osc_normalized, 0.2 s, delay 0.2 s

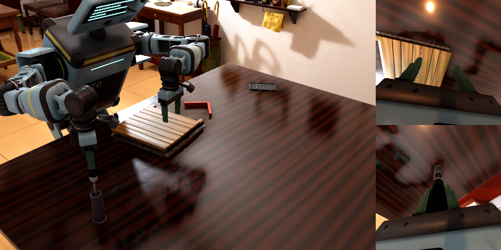R 602 -406 237, 0 0 -100, 87 -50 0, 30. L 498 51 177, 0 0 -100, 15 -99 0, 74. Base. Camera 1468 -916 920, -58 64 -50, 74 67 0

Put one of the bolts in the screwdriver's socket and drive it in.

[0.006, -0.003, 0.126, 0.000, 0.000, 0.000, 1.00, 0.000, 0.000, 0.000, 0.000, 0.000, 0.000, -0.35, 0.000, 0.000, 0.000]
